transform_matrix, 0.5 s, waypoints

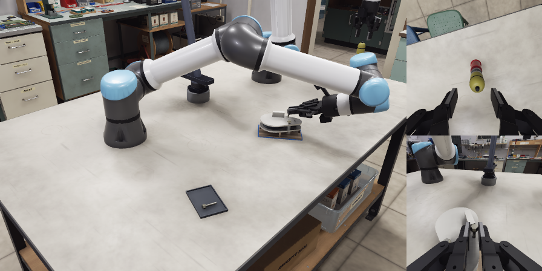R 450 44 85, -90 -30 -33, -31 95 -1, 13. L 379 709 229, -1 0 -100, 96 -26 0, 56. Camera 1019 -997 628, -61 62 -50, 71 70 0
right matrix: -0.314 -0.311 -0.897 0.450 -0.094 0.950 -0.297 0.044 0.945 -0.009 -0.328 0.085; gripper: 0.013
left matrix: 0.262 0.965 -0.005 0.379 0.965 -0.262 0.000 0.709 -0.001 -0.005 -1.000 0.229; gripper: 0.056

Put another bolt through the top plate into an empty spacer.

right matrix: -0.315 -0.311 -0.897 0.450 -0.095 0.950 -0.296 0.044 0.944 -0.008 -0.329 0.074; gripper: 0.000
